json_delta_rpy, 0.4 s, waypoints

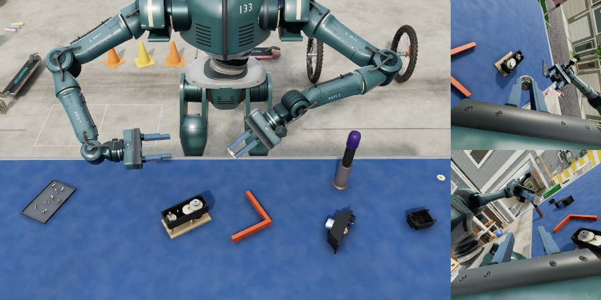R 406 -171 196, -13 99 -2, 91 11 -39, 50. L 441 30 215, 35 -78 -52, -41 -62 66, 17. Base. Camera 1232 11 1035, -69 -1 -72, 0 100 -1

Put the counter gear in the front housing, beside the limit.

{"right": {"position": {"x": 0.0, "y": -0.1, "z": 0.1}}, "left": {"position": {"x": -24.8, "y": -89.4, "z": -12.2}, "rotation": {"roll": -16.3, "pitch": -14.9, "yaw": -10.2}, "grip": 0.13}, "base": {"forward": 0.0, "left": -0.1, "turn_left": 0.0}}
